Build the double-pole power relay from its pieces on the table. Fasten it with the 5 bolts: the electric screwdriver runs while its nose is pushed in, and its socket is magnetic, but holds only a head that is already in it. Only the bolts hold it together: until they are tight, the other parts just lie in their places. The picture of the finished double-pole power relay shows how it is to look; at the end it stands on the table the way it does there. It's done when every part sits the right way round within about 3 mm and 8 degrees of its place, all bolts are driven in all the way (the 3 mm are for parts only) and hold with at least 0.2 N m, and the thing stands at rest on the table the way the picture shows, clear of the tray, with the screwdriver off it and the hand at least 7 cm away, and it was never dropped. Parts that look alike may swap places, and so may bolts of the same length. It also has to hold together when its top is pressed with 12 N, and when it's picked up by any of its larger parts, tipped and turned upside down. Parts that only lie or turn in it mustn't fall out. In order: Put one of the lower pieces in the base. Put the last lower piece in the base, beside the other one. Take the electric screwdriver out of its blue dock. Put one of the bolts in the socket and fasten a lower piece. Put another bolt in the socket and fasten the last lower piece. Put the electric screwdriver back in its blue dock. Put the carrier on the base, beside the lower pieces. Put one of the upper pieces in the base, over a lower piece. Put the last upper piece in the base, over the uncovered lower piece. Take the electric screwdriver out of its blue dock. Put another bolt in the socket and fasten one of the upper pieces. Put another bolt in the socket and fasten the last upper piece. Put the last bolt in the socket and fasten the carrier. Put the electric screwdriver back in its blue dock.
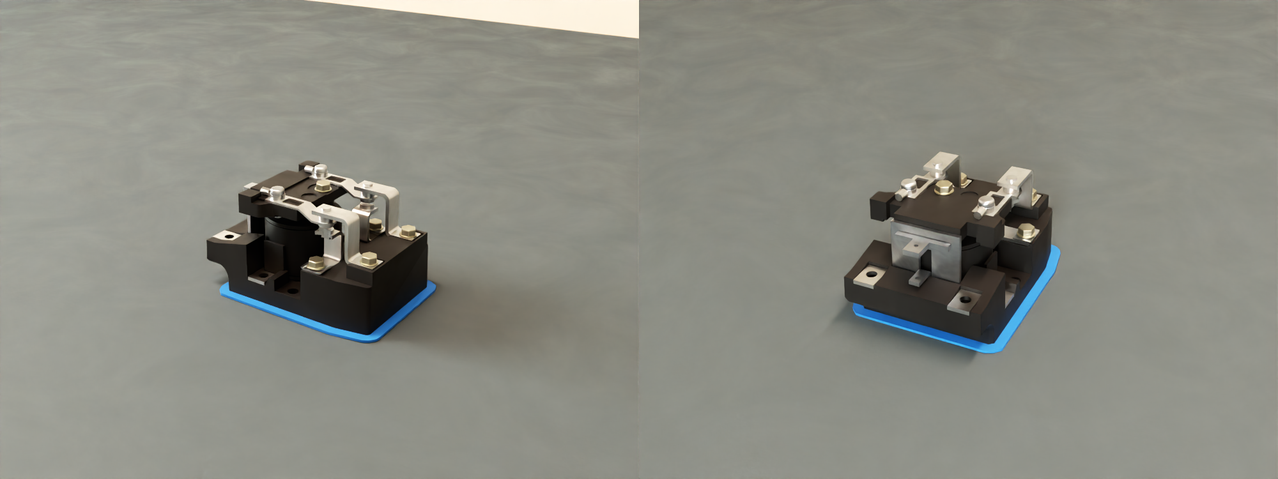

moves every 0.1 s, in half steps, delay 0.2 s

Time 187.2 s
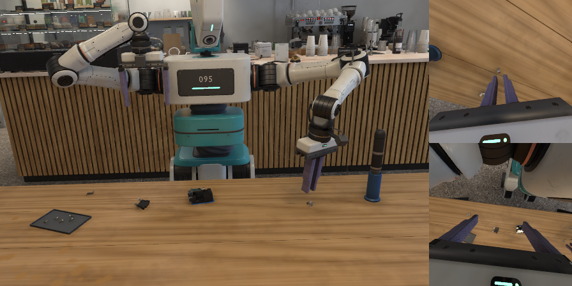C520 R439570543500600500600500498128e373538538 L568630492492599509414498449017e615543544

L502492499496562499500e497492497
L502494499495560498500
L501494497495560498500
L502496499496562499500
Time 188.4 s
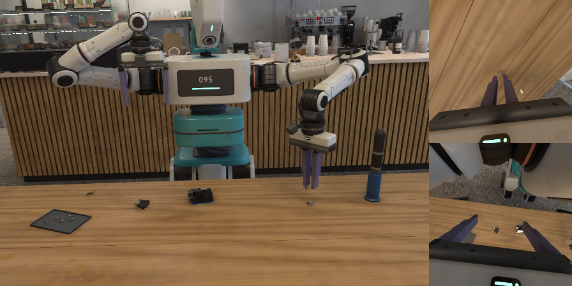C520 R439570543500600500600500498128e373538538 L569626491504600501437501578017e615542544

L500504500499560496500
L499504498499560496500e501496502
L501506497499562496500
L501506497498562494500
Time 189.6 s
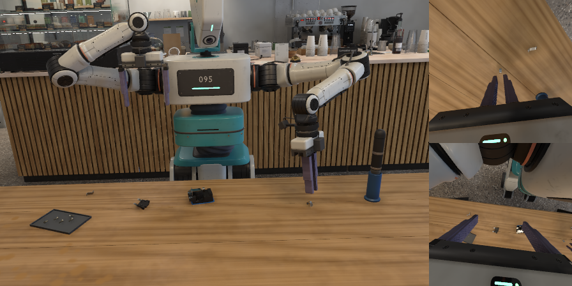C520 R439570543500600500600500498128e373538538 L570630489509599489566503575017e617544546

hold
hold
hold
hold
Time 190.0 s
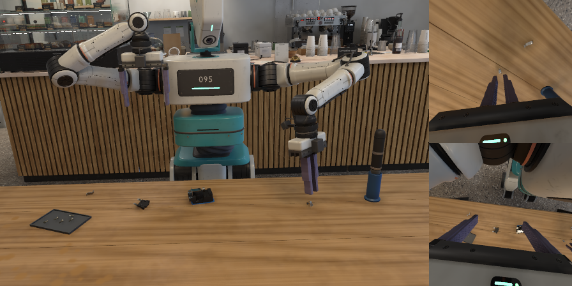C520 R439570543500600500600500498128e373538538 L570631489509599488574501567017e617544546

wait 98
L502506499
L503514497
L503522497
L502526495
L501528497
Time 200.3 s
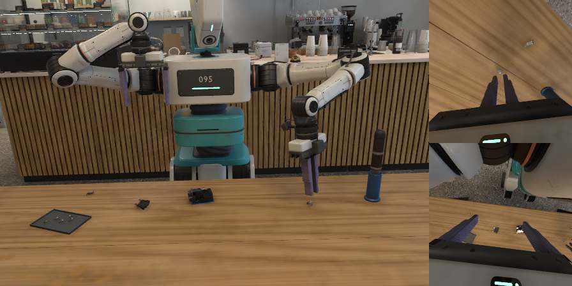C520 R439570543500600500600500498128e373538538 L570632489509599489574501567017e617544546

L501526497
L501520497e496500495
L502514499
L500506500
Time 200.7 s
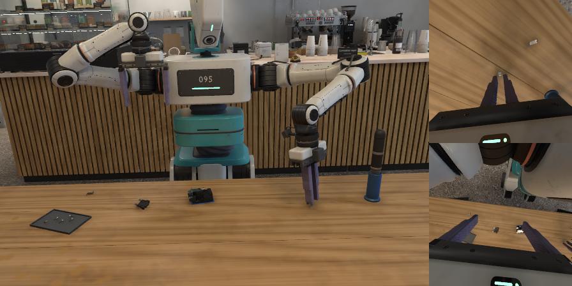C520 R439570543500600500600500498128e373538538 L571638488509599489574501567017e616546544

L500502500
hold
L500500500500500500483
hold
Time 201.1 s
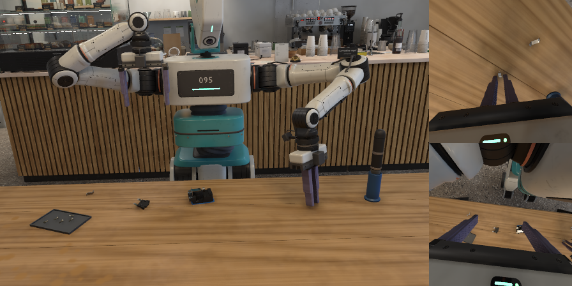C520 R439570543500600500600500498128e374538538 L571640488509599488574501567017e615546544

hold
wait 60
R500500500500500500460
R502500495499504498460 L500492500
R509500488501508496460e496492506 L499480498
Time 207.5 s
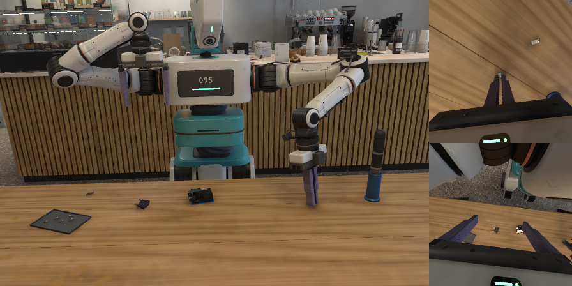C520 R439570543500600500600500498128e374538538 L571640488509599488574501567007e615546544

R517500477502514493500e493488509 L486472496498496507500
R527502461500522489460e492490513 L464468496496492518500
R539508448500532483460e492494513 L439472494495486534500
R548512437503540478460 L418478491494478544500
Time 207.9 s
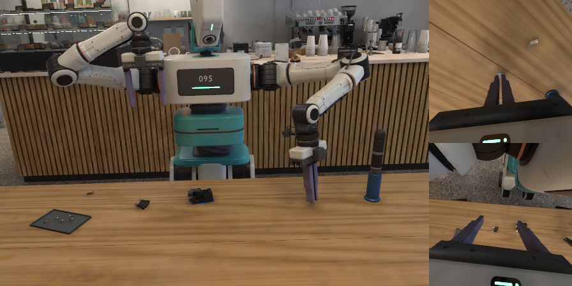C520 R441570540503600500600497492087e373537539 L569636488507599488573503568007e616544544

R555520428505546477469 L403482490495474553500
R559530420506548475500e505522485 L394482489499474558500
R559536420508548474500 L392478489502476561500
R556542423510548473500 L394474493504476560500
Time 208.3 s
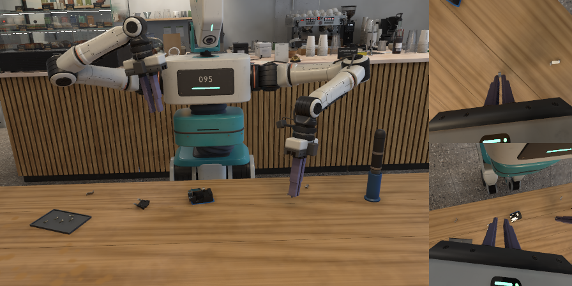C520 R452573527517598500592484463016e373538539 L552631486479596483557526578007e618547548

R557548427510546475500 L394472493509478561500
R557548427513544476500 L395470490511480562500
R553552428517542475500 L397472490513482561500
R549558430517540475500 L399474491515484560500
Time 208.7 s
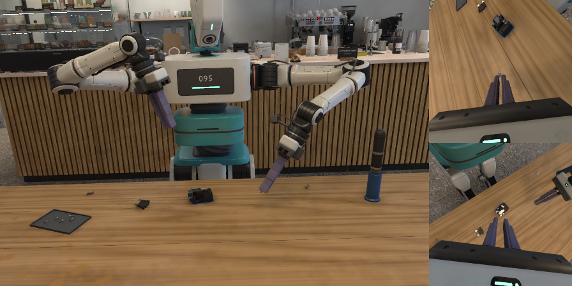C520 R464582509535594498568473432016e374545535 L528625484442579480526542587007e619552549

R548558432517538475500 L404472492517486560500
R548556437517536477500 L408472492518490557500
R542552445515530482500 L421474492518494551500
R533548456512524485500 L436478493515496543500
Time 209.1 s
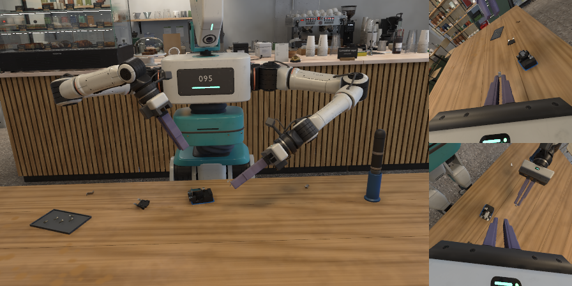C520 R476595494551586498539475412016e377555531 L506619482415548479497535593007e617563545

R523536469509518488500 L453484498511498532500
R514524480506512492500 L468488499507498521500
R509512490502508495500 L481492500504498511500
R505504496
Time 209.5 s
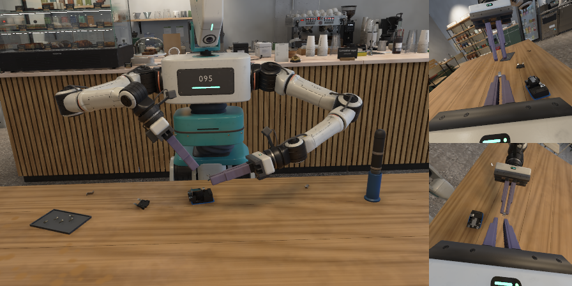C520 R483605484559580496519481404016e381562528 L492614481404522480485521597007e611580542

hold
hold
hold
hold
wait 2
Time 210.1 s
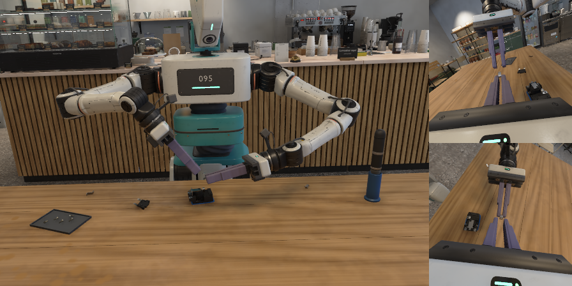C520 R484607482561579495516482403016e381564528 L489613481404517480483518597007e610583542

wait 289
R502502499
R508508497
R514514497501500502500
R515516499
R512514498
R506508500
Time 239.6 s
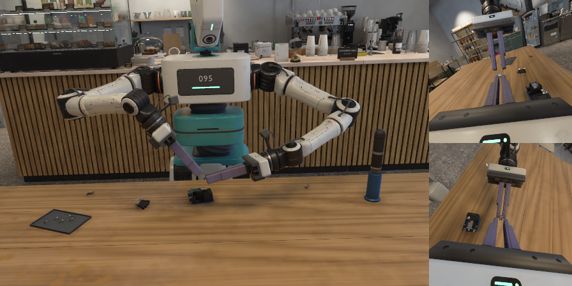C520 R486608482561579495516482403016e383564527 L489613481404517480483518597007e610582542

hold
hold
hold
hold
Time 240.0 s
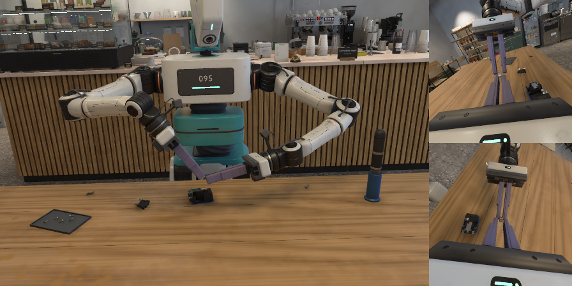C520 R487610482560580495516482403016e384565526 L489613481404517480483518597007e610582542

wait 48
R501500497
R503502497500500500484
hold
hold
hold
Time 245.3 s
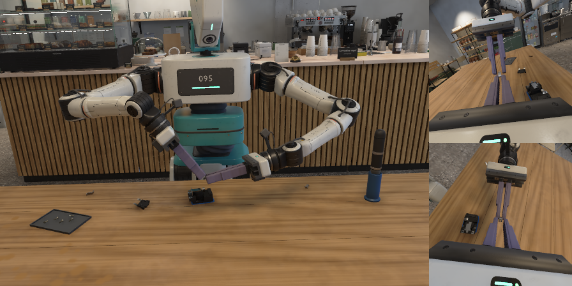C520 R488610481560580495516482403016e384565526 L489613481404517480483518597007e610582542

hold
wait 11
L500500500500502500500
hold
hold
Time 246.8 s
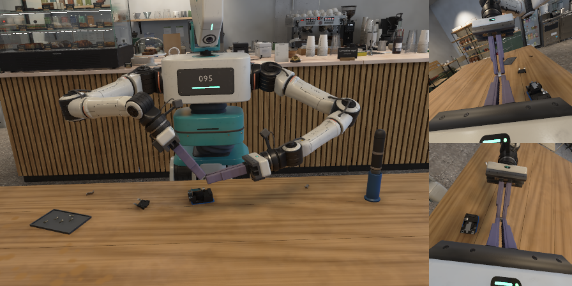C520 R488610481560580495516482403007e384565526 L489613481404517480483518597007e610582542

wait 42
L500500500500500500514
L500500500500500500510
hold
hold
hold
hold
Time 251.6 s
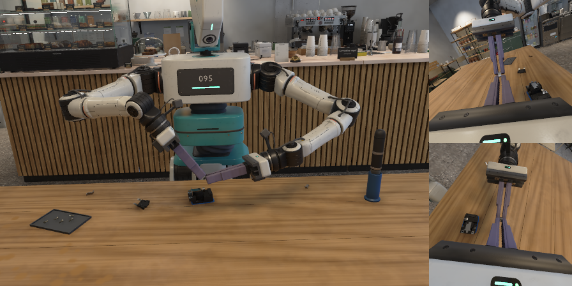C520 R488610481560580495516482403007e384565526 L489613481404517480483518597010e609582542

R498498501 L503502501
R496496499498498501500 L511504502e508494504
R494494502496494501500 L523506505500500500539
R496498506492490507500 L536502511499500496500
R500504511486484514500 L545492520497502491500
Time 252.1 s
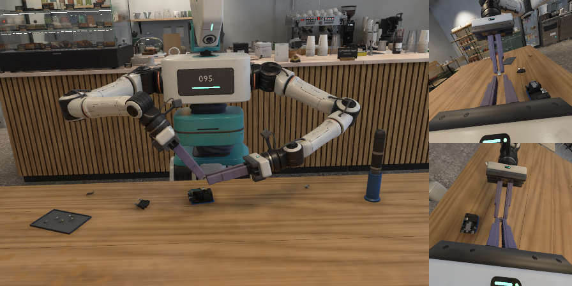C520 R487610481560580495516481403007e384565526 L491613481404517480483518597017e610582543

R503510516481478519500 L555478536493502486500
R502512516480472522500 L561464546491504480500
R502514518479468524500 L565458553489506476500
R502514516479468524500 L570456554488508472500
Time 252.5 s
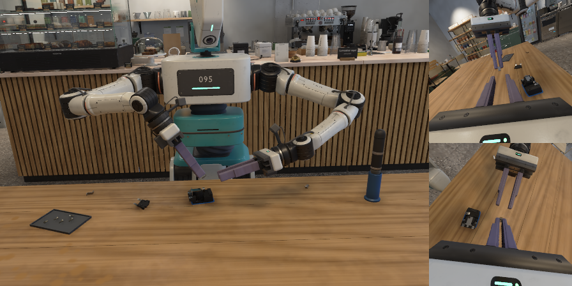C520 R487611483553584493530474408007e386563525 L500612486405523480485522596040e617575549

R502516518481466526500 L576456547488510472500
R502514516481466526500 L581456537487512470500
R502514516483464525500 L585458531487514469500
R502510516486464526500 L589462530489514468500
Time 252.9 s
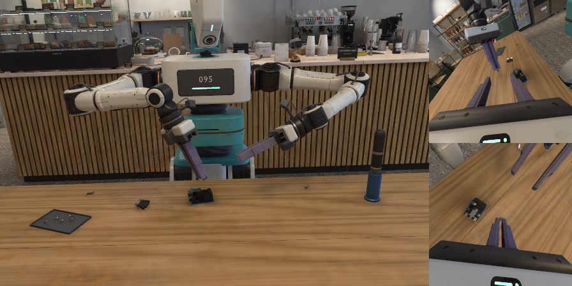C520 R487614488539592491557469424007e391559521 L516602497410540481495533594056e625561565

R502512516487464528500 L594466526489516468500
R502512516488464527500e541474483 L597470521488516466500
R500512517490464527500 L595470517488516466500
R500510517492462526500 L596470515490516465500
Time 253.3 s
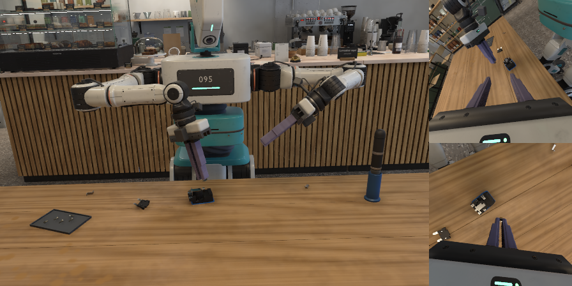C520 R488617491522597489581475447007e400555517 L536593504421559485514541590056e628556578

R502512516495462527500 L602470513490520465500
R502512516497464529500 L605470510492522465500
R502512518499464528500 L603470508494522466500
R502516518501462527500 L599468505496522465500
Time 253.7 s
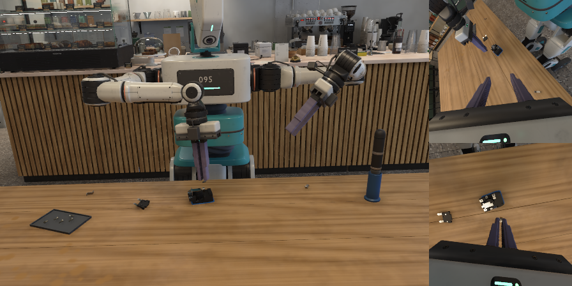C520 R487620495505599487596492475007e410550513 L558587508437576488536543583056e628555582

R502520516501464527500 L603470504496524465500
R502522516502470523500 L602476500497524467500
R501518510501480515500 L575486497500518475500
R499512504 L543492495500510483500
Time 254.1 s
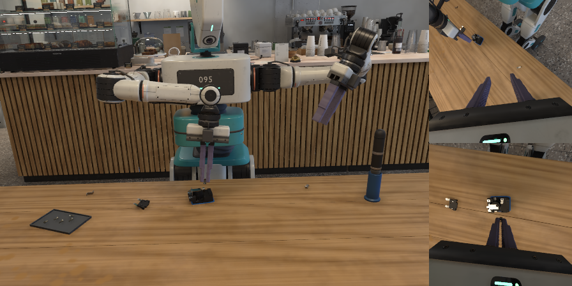C520 R488623499488598486599513503007e422549511 L581580509457590493559534573056e628554578

R499508503501496502500 L530494494500508487500e498490488
R501508504501496502500 L527494493499508490500
R501510504499496503500 L528496494499506490500
R501510502499496503500 L528496494499506490500e498492494
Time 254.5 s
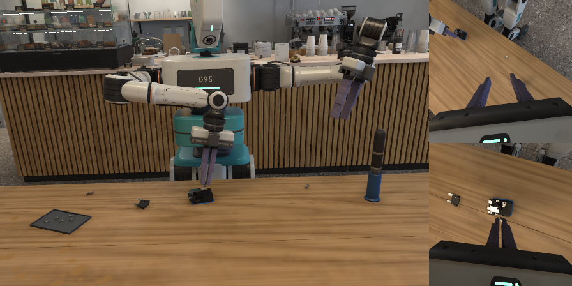C520 R488626501482597485597520513007e426549511 L593578508469595496570525567056e627553573

R500508500501496502500 L527496493499508490500e499484496
R500508500e504508501 L535498490500508489500e497476497
R500508500 L545500484501510485500e495474493
R500510500 L550500480500512483500e492474490
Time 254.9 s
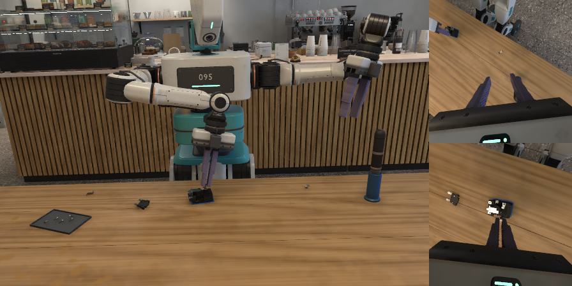C520 R488628501481597484596522516007e427549511 L599577507476597496575521563056e627550572

R498510501 L550500480500512483500
L561502474500514481500e490476484
R500500500e503500501 L568512470503516480500
R500500500501500502500 L560526472502512480500
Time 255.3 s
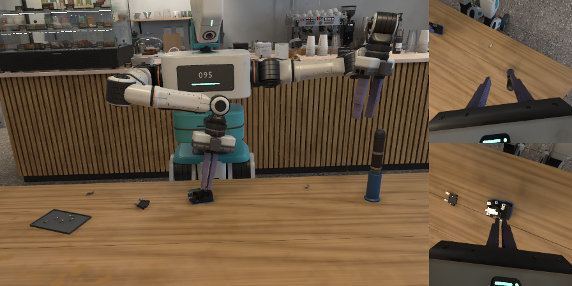C520 R488630501481597484596522516007e427551510 L610577503487599498582512556056e626545570

L528554484500506489500e501504504
L509572495
L502574499
L500570500
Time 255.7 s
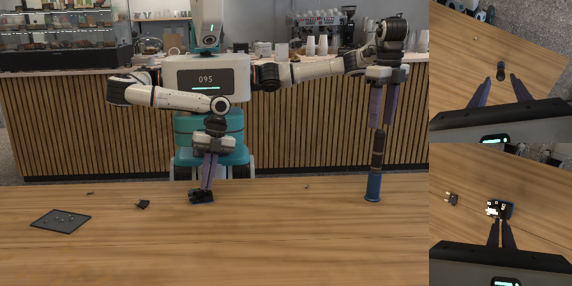C520 R488630501480597484596522516007e428551511 L620584498498600501587501549056e625543567

L499562498
L497558499
L498556501
L500548500
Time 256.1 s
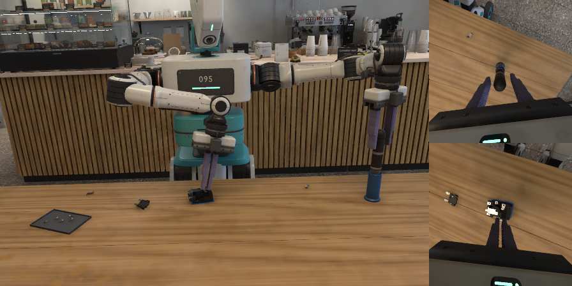C520 R488631501480597484596522516007e428551511 L621599497498600501587501549056e626548570

L500536500
L500520500
hold
hold
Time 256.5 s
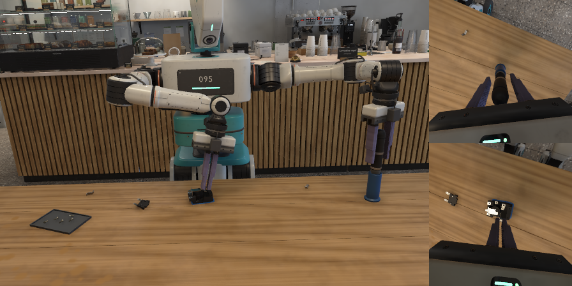C520 R488631501480597484596522516007e428551511 L620610497499600501587501549056e627551571

hold
hold
hold
hold
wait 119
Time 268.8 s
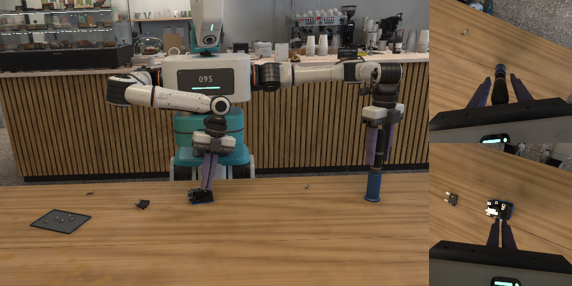C520 R488631501480597484596522516007e428551511 L620611497498600500587501549056e627551572

hold
R498506501
R496514501
R498516501
R499514498
R499510498
R500506500
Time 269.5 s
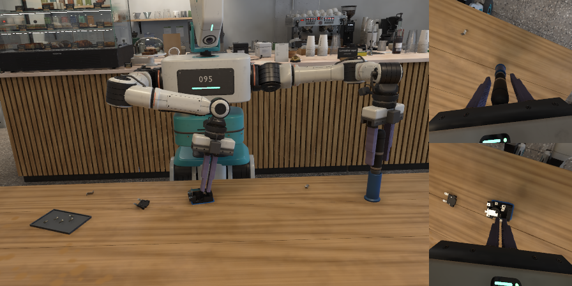C520 R487633501480597484596523516007e427552511 L620611497498600500587501549056e627551572

R500504500
hold
R502502499
hold
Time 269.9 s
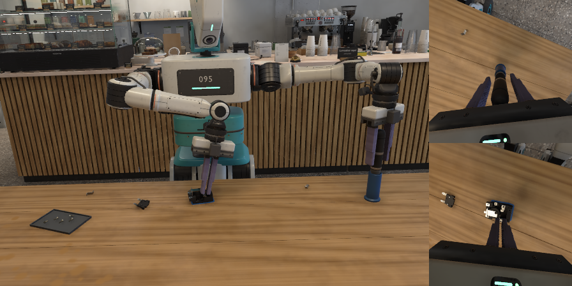C520 R487635501480597484596522516007e427553510 L620611497498600500587501549056e627551572

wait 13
R501500502
hold
R503500503
R504500505502500499500
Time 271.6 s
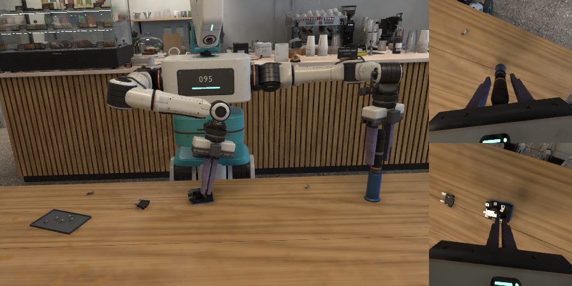C520 R487635501480597484596523516007e428553510 L620611497498600500587501549056e627551572

hold
R503502501506500500500
R503502501511500500500
R503502501513500502500
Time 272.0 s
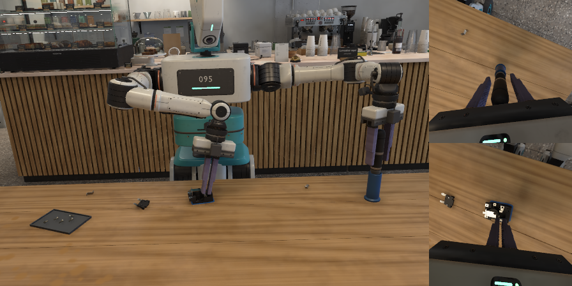C520 R488635502480597485596522516007e428553510 L620611497498600500587501549056e627551572

R503502501513500502500
R502504499511500500500
R502504499511500500500
hold
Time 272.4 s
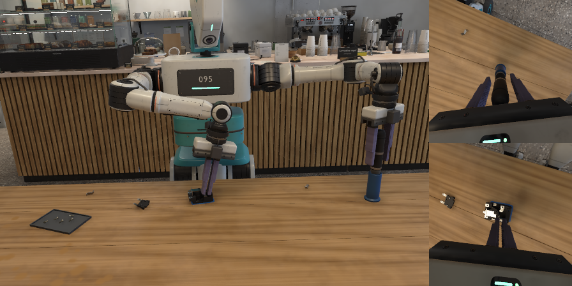C520 R488635502478597494596523518007e429554510 L620611497498600500587501549056e627551572

R502502499502498499500
hold
R502502499502500499500
hold
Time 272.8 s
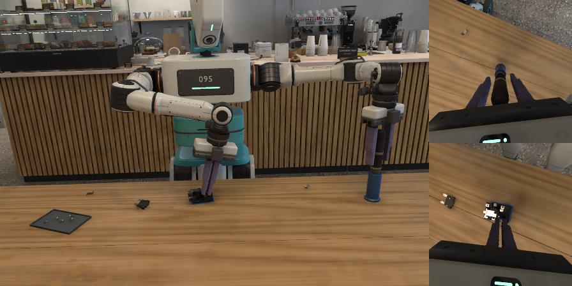C520 R488635502477597499595522519007e430555510 L620611497498600500587501549056e627551572

hold
hold
hold
hold
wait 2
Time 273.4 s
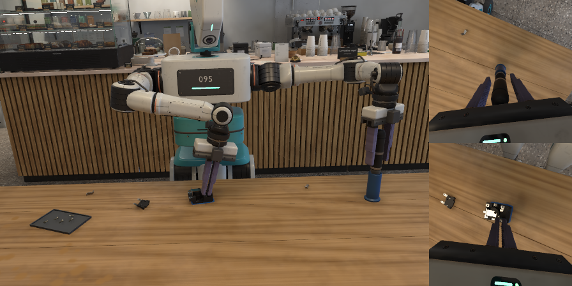C520 R488635501477597500595522520007e430555510 L620611497498600500587501549056e627551572

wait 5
R500502500
R500502500499500498514
R500500500499500498505
R500500500500500500500
hold
hold
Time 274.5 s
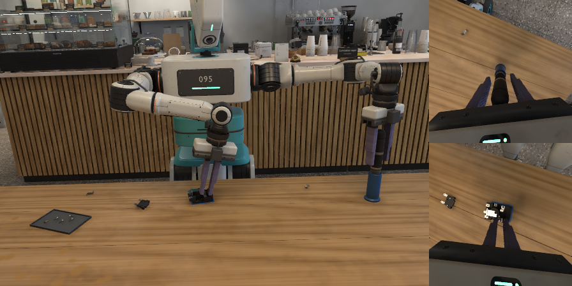C520 R487635501478597500596522519021e430555510 L620611497498600500587501549056e627551572

hold
hold
hold
hold
